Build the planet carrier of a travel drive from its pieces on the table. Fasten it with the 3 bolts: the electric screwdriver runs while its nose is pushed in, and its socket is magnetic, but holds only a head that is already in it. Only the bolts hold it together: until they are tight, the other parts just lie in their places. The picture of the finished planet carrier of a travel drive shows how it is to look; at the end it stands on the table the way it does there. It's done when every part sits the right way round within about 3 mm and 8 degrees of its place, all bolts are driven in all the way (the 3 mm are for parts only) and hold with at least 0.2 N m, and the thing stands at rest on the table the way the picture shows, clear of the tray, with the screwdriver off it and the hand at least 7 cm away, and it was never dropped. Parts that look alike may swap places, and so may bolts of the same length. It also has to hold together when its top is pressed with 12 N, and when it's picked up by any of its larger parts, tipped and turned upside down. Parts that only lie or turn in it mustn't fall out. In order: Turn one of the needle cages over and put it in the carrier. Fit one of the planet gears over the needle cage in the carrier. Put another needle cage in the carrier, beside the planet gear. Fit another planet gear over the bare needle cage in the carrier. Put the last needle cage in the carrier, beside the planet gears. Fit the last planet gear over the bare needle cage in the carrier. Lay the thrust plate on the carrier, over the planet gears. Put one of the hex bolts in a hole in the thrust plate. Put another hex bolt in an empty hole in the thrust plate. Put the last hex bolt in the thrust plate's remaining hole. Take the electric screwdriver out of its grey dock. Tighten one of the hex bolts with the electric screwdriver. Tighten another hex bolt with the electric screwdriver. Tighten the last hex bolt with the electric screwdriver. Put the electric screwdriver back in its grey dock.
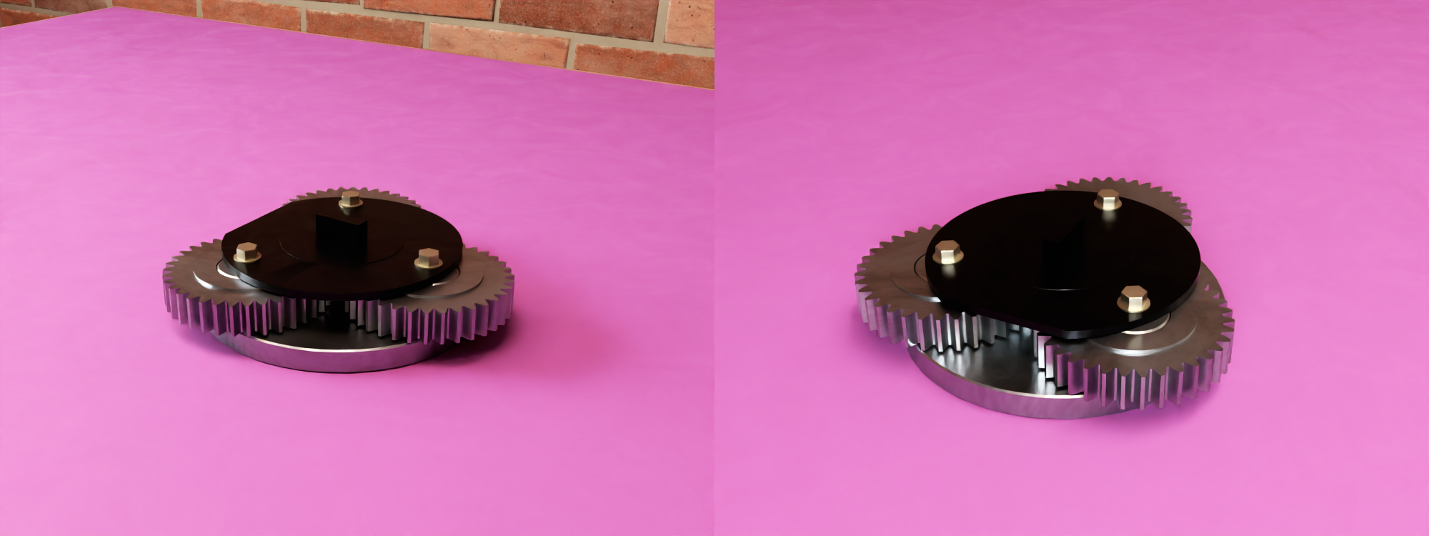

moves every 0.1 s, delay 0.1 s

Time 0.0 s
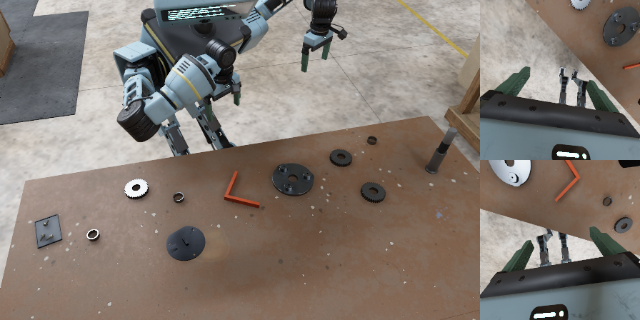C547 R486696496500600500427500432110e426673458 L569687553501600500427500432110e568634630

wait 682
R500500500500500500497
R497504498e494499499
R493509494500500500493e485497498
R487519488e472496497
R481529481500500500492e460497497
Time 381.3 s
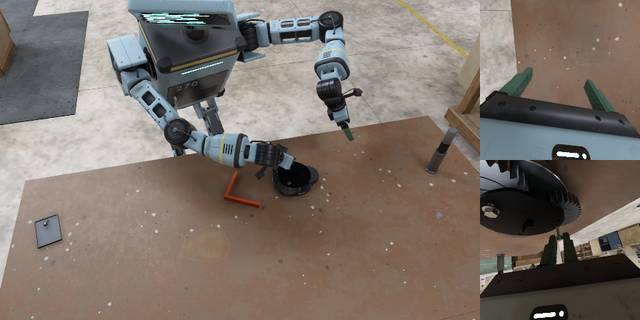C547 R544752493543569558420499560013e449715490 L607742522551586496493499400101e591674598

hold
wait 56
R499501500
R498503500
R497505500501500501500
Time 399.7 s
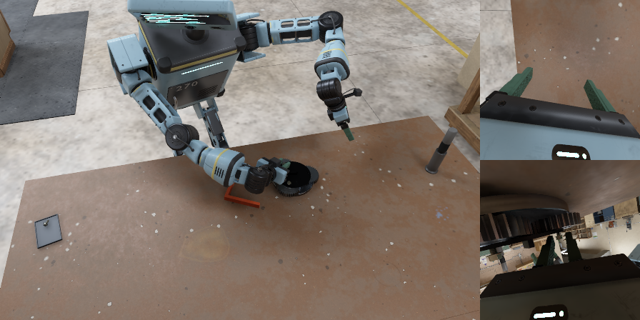C547 R542756493554541574420498560022e448722493 L607742522551586496493499400101e591674598

R492480491501500501500
R487470487501501502500
R476472486501503506500
R461486487503506512500
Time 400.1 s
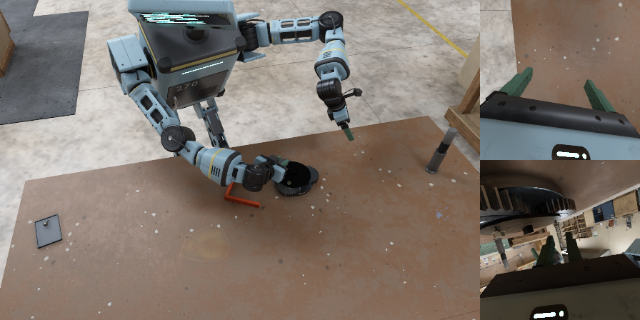C547 R536745488554543573421494561022e440721486 L607742522551586496493499400101e591674598

R451499488504508516500
R450502488504508516500
R452503487504508516500
R452505487504508517500
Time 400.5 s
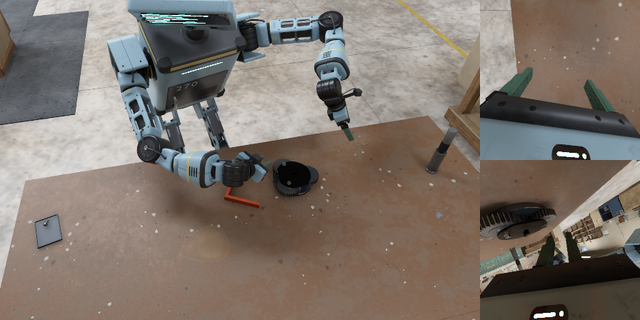C547 R518744483552550569432475569022e418726478 L607742522551586496492499400101e591674598

R451506486504508517500
R450506485504508516500
R450505485504508516500
R452503486503508516500
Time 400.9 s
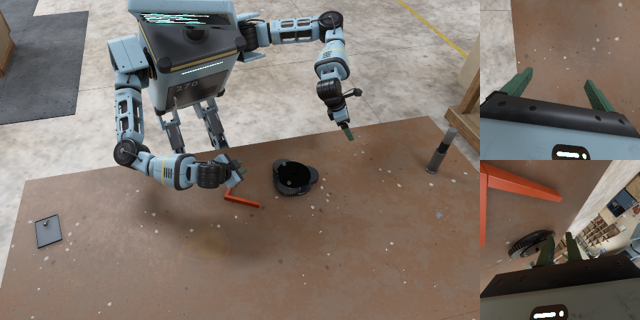C547 R496747477547559566450456575022e400725475 L607742522551586496492499400101e591674598

R452502487502509516500
R452501487502510515500
R452501486502511514500
R452501484502512514500
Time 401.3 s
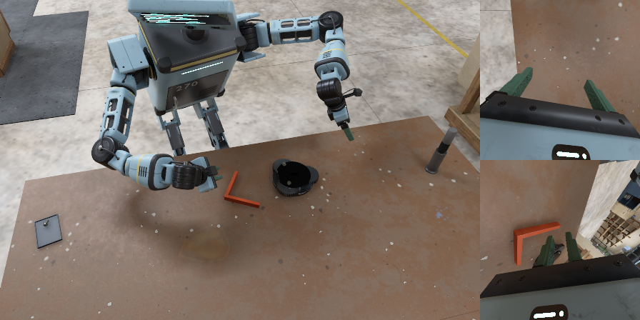C547 R472748470542568560477444579022e382721474 L607742522551586496492499400101e591674598

R452503485502511515500
R452504487502511515500
R452504488502512514500
R451504488501512514500
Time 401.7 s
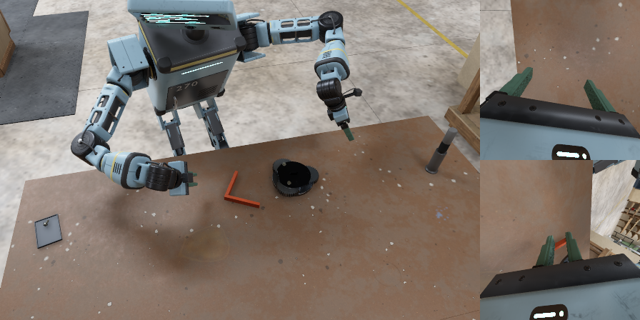C547 R451749464537575555504439579022e367716477 L607742522551586496493499400101e591674598

R450504487501512514500
R451504487501512514500
R452505487501512513500
R453505487500513513500
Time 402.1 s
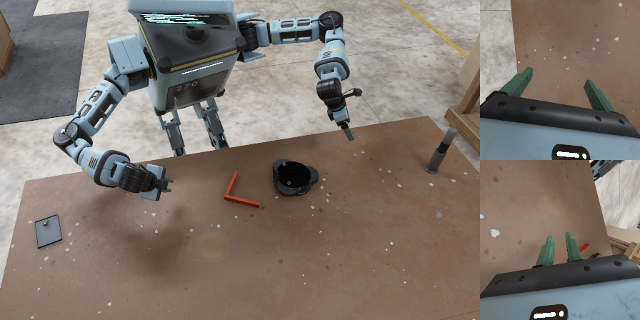C547 R432751459532580551528441576022e354710482 L607742522551586496493499400101e591674598

R453504486499514513500
R452504485499514512500
R451504485499514512500
R450504485499514512500
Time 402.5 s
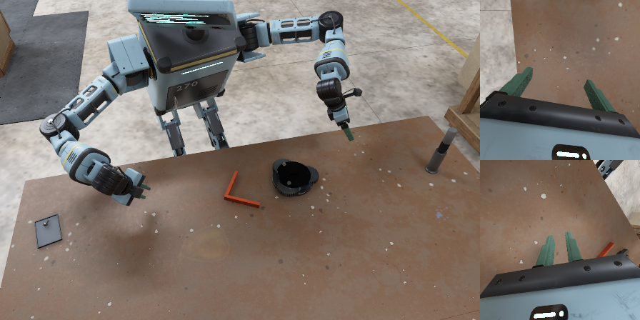C547 R411753453526586544554449567022e344705488 L607742522551586496493499400101e591674598

R452503486499514512500
R453503486499514512500
R453503486498515511500
R452504485498515511500
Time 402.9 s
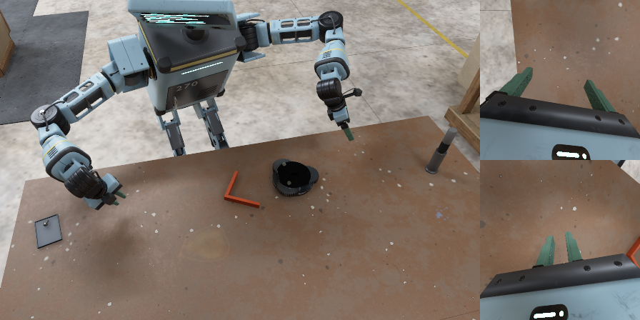C547 R390754447519591538575462554022e338700493 L607742522551586496493499400101e591674598

R452503485498515510500
R451502486497515510500
R451501486496516510500
R451502485496516509500
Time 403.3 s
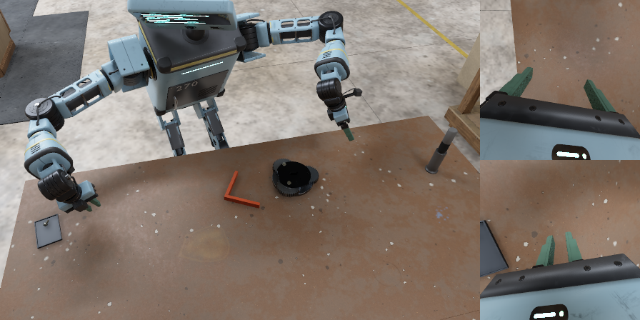C547 R368755441513594530590476535022e333697497 L607742522551586496492499400101e591674598

R452503486496516509500
R453503489496516509500
R454502490497515509500
R455502488497515509500
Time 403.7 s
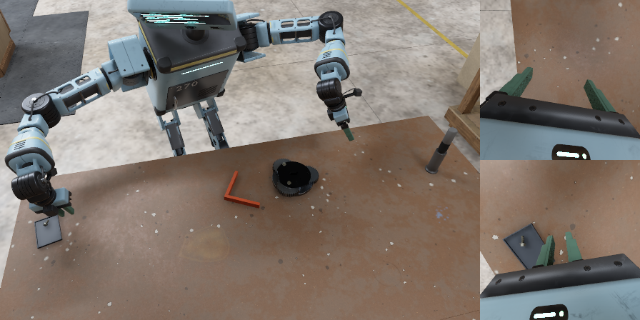C547 R347756436507597522599490513022e331695499 L607742522551586496492499400101e591674598

R462502488497513507500
R472502490497509505500
R484501494498505504500
hold
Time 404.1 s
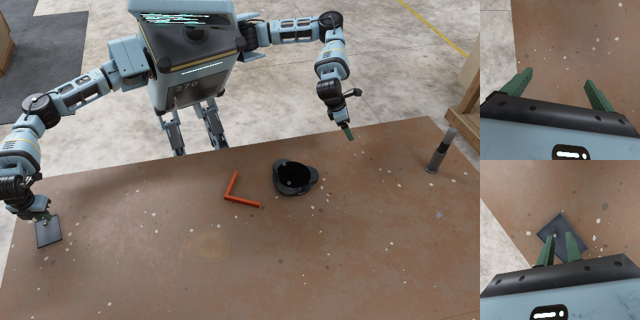C547 R332757431502598518600499496022e332696498 L607742522551586496493499400101e591674598

R499500499
R500500500500500500500
hold
hold
hold
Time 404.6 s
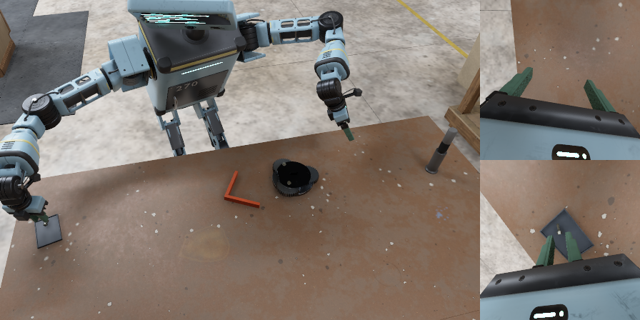C547 R332757431501598518600500495022e332696498 L607742522551586496493499400101e591674598

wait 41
R500503499
R499510499
R498515499
R498515500
R499514500
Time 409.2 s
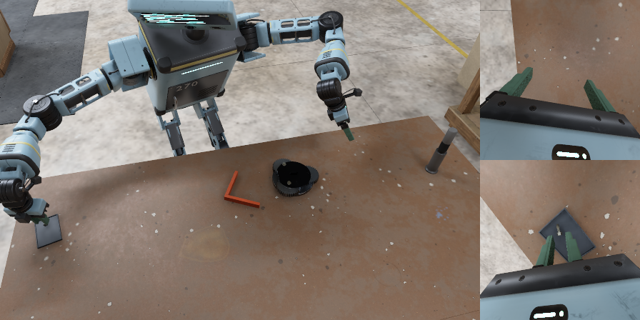C547 R331761431501598518600500495022e333697497 L607742522551586496493499400101e591674598

R500512500e501500498
R500509500
hold
hold
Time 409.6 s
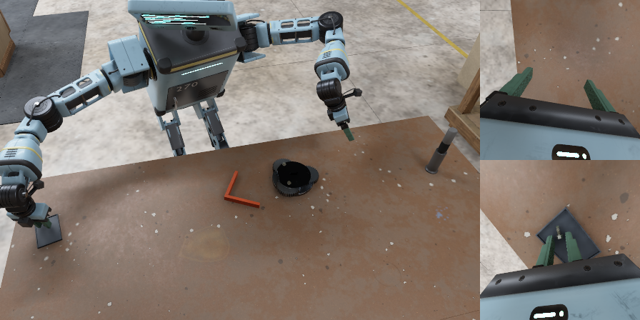C547 R331766431501598518600500495022e334698497 L607742522551586496493499400101e591674598

hold
R500501500500500500477
hold
hold
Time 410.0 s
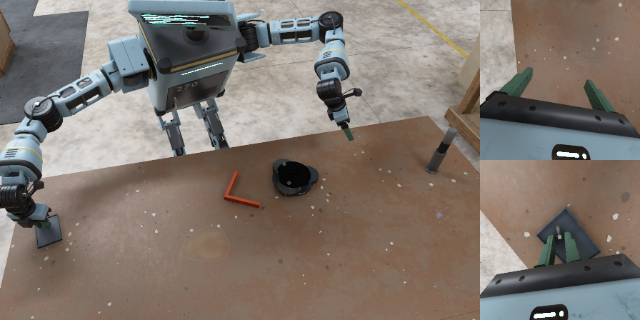C547 R331766431501598518600500495014e334698497 L607742522551586496493499400101e591674598

hold
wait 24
R500497500
R500490501
R500480501
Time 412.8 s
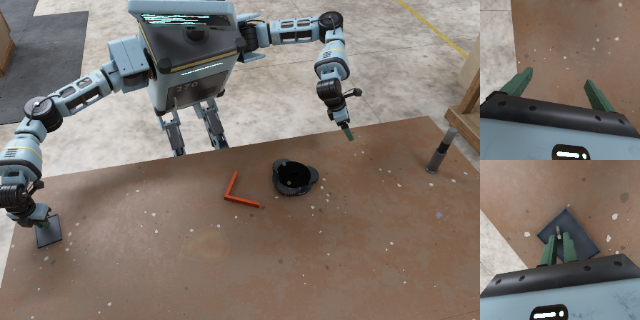C547 R331764431501598518600500495013e333697497 L607742522551586496493499400101e591674598

R499467501
R499461501
R499468500
R500480500
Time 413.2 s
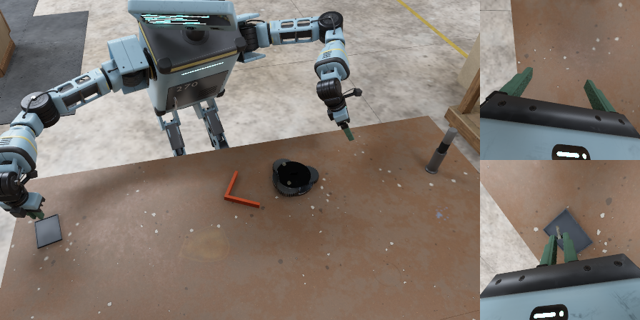C547 R331749431501598517600500495013e332694499 L607742522551586496493499400101e591674598

R500491499
R500497500
hold
R500500500
hold
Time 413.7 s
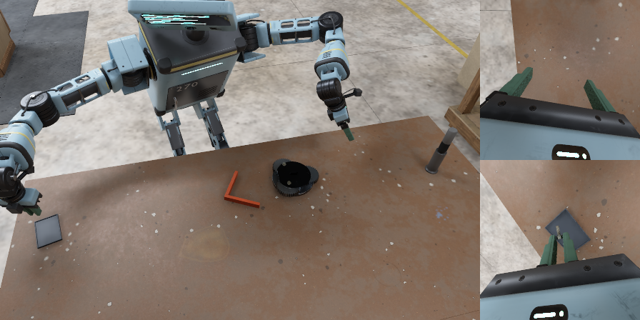C547 R331747431501598518600500495013e332693498 L607742522551586496493499400101e591674598

hold
B500502499
B500505497
B500508494
B500511492
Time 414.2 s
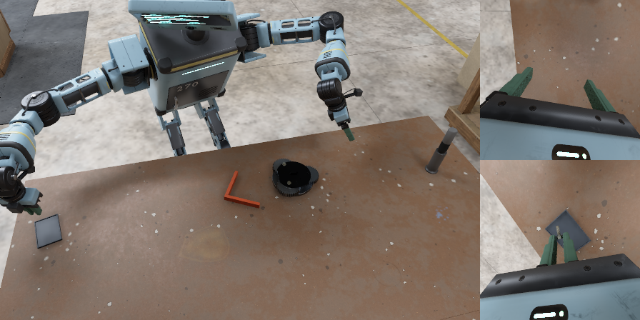C547 R331747433501598518600500494013e333693500 L608742521551586495492499400101e592674597

B500514491
B500516489
B500519487
B501522486
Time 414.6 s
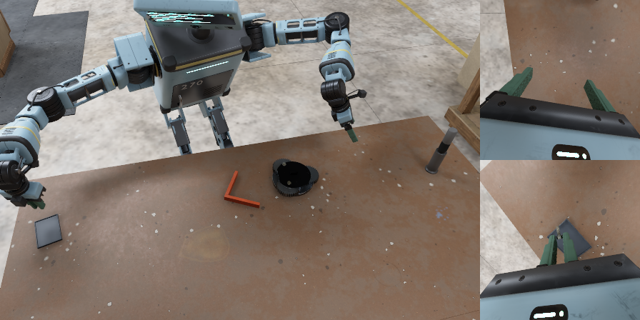C547 R332747440502598518600500490013e336693507 L612742519551586494488499401101e599674596

B501524484
B500526482
B500529481
B501531480
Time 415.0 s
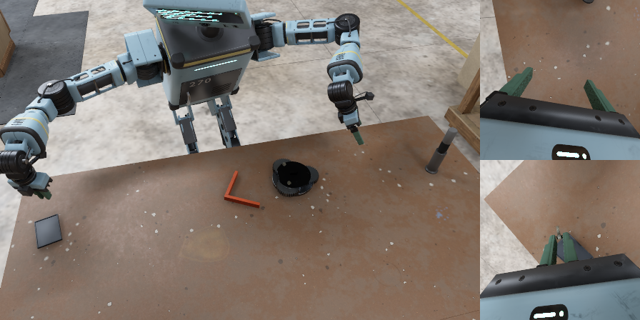C547 R334747451503598518599500485013e341693518 L618741515550586491483499401101e609674592

B501532478
B501533477
B501535476
B501537475
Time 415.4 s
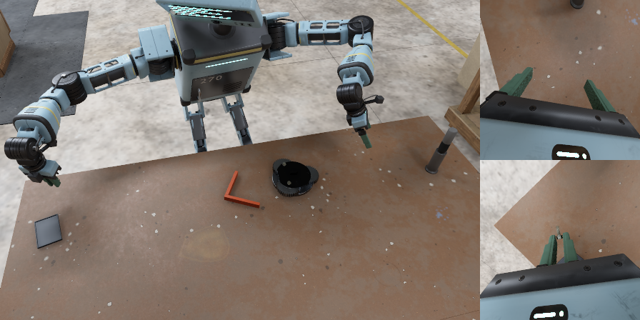C547 R338747467504598517597500477013e350693532 L626741509550586487475499403101e621674587

B500538475
B501539474
B501539474
B501539473
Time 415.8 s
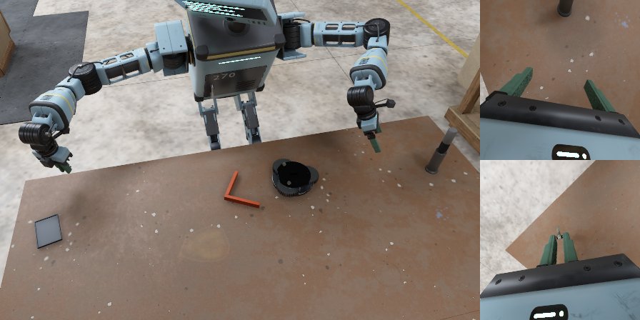C547 R343747482505598517596500471013e360693547 L633742503548586483469499405101e635674581

B501539473
B501539473
B501539474
B501538475
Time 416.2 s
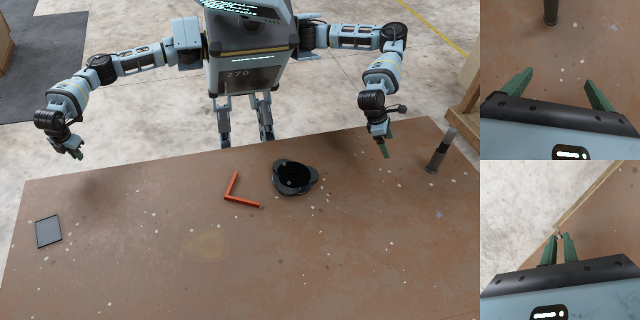C547 R349747497506598516593500463013e372693561 L640742495547586480461499408101e649674572

B501538475
B501536475
B501535476
B500534477
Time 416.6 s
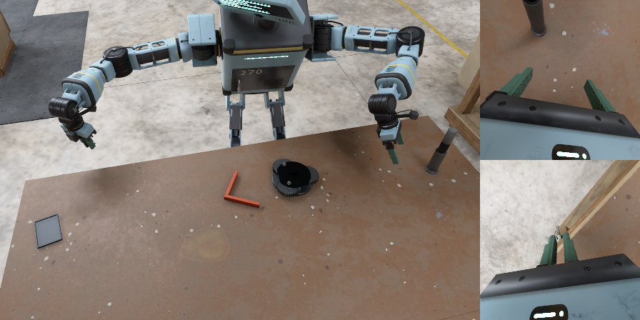C547 R357747512508598516590500456013e384693573 L647742487545586476454499411101e661674564

B500532479
B501530480
B501528481
B500526482
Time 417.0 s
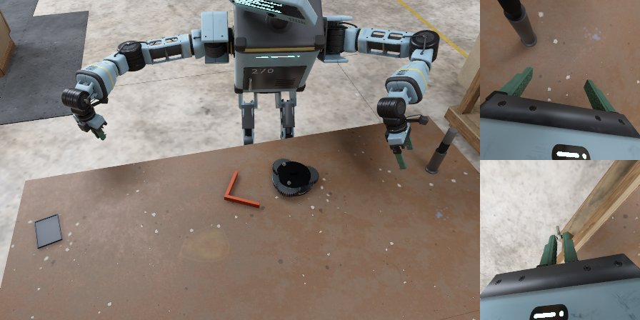C547 R364747523509598515587500451013e395693583 L652742481544586473449499414101e671674556

B500523484
B500521486
B500519488
B500516489
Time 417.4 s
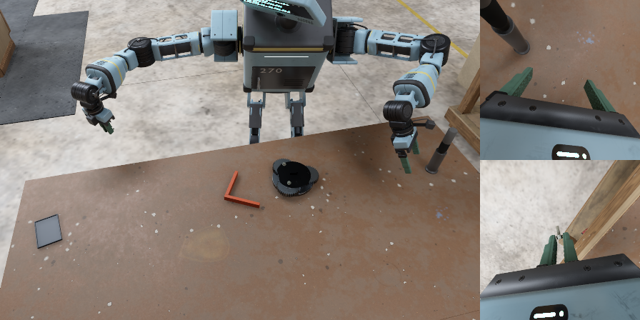C547 R369747531509598515585500447013e403693590 L655742476542586471445499417101e678674550

B501513491
B501510493
B500507495
B500504497
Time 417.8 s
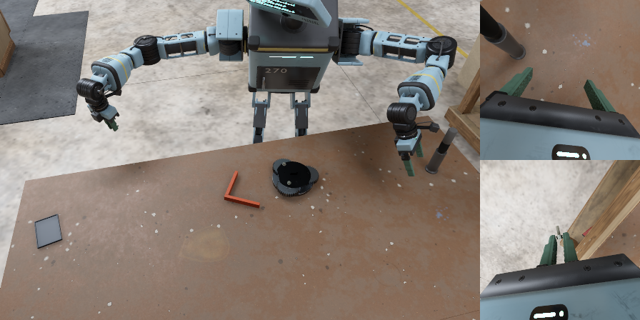C547 R372747535510598515583500445013e407693592 L656742473542586470443499418101e681674547

hold
hold
hold
hold
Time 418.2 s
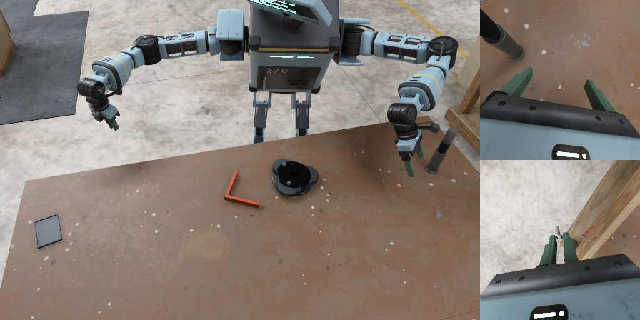C547 R372747535510598515583500445013e407693593 L656742473542586470443499418101e681674547

hold
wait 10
R504500499
R510500496498500501500
R520501493497499502500
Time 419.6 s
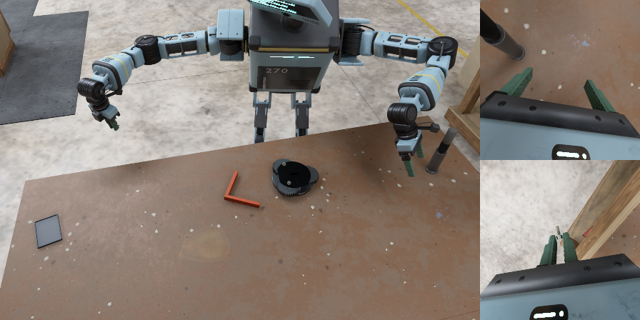C547 R374747534509599514583500445013e407693594 L656742473542586470443499418101e681674547

R534502490495499502500
R543502488494499502500
R546500486494499502500
R547499485494499502500
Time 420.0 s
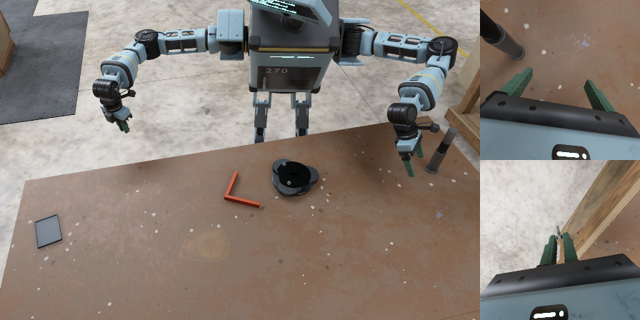C547 R391748529505600506584499446013e406689601 L656742473542586470443499418101e681674547

R548500485493498502500
R548500486493498502500
R548500487493499502500
R549499487493499502500
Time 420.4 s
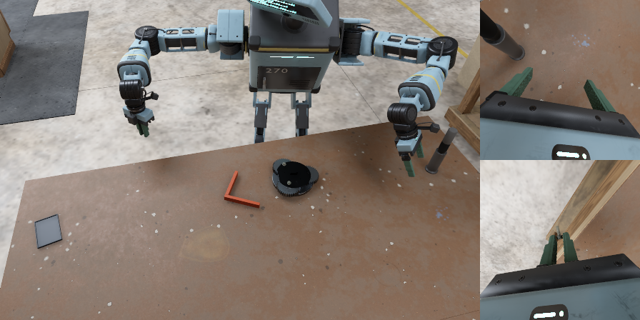C547 R409748524501600497586498448013e406689602 L656742473542586470443499418101e681674547

R550499488494498502500
R550499488494498503500
R550500486494499503500
R549500485493499502500
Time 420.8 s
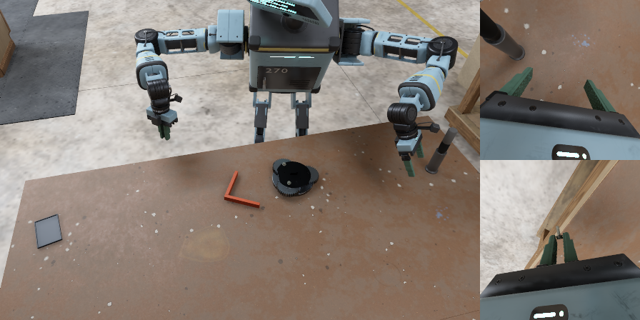C547 R431748518496599488587497451013e407693596 L656742473542586470443499418101e681674547

R548500485493498502500e505513473
R548500486494498503500
R547500486494499503500
R547501486493499503500
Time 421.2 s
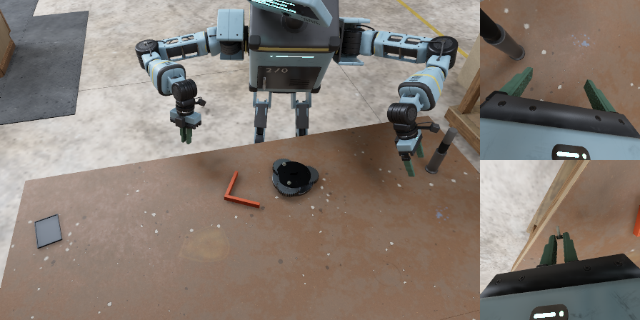C547 R453748512493597478588496453013e410700583 L656742473542586470443499418101e681674547

R547499485493498503500
R547498485494498503500e520516457
R547498486494499503500
R547497486494499503500
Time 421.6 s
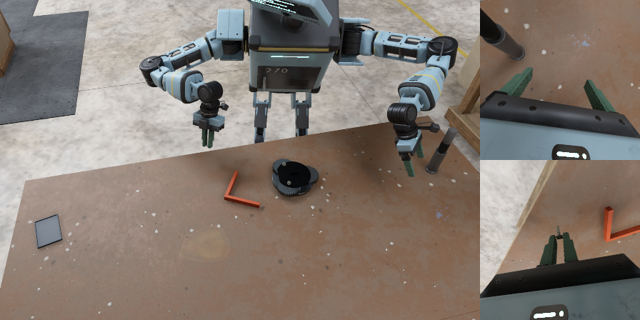C547 R476747504488594467589495455013e418708564 L656742473542586470443500418101e681675547

R547497487494499503500
R547498487493498504500
R547499486493498504500e537503461
R546499486494499503500e536488461
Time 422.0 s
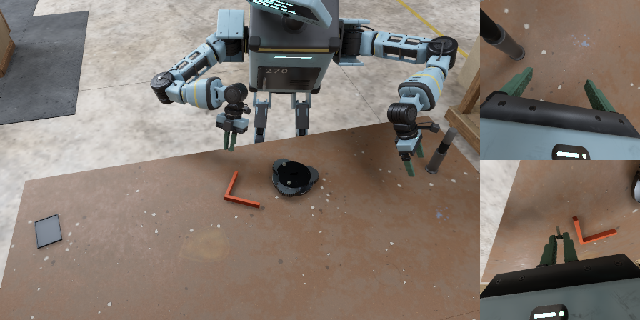C547 R496746498484589458591496458013e434712546 L656742473542586470443499418101e681674547

R546499486494499503500e537478463
R547500486494499503500e541478465
R547500486494499503500e545479469
R547501486494498504500e547480473
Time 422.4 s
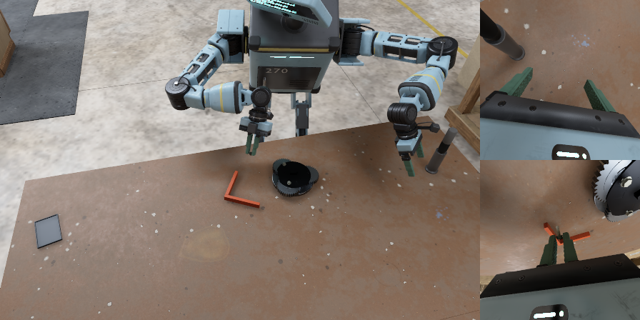C547 R514746493481585451591497459013e452703531 L656742473542586470443499418101e681674547

R547499485493498504500e549481477
R548500486494499503500e551483480
R550500487494499503500e554485484
R550499488494498503500
